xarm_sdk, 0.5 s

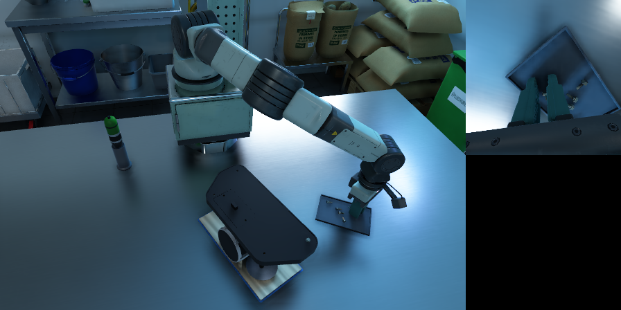R 421 358 775, 0 0 -100, 49 -87 0, 15. Camera 883 -114 1517, -70 16 -69, 20 98 2
arm.set_servo_cartesian([421.5, 358.2, 775.1, 179.9, 0.0, 29.1])
arm.set_gripper_position(140)

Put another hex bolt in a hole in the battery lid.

arm.set_servo_cartesian([422.0, 356.5, 786.9, 179.9, 0.0, 28.5])
arm.set_gripper_position(2)
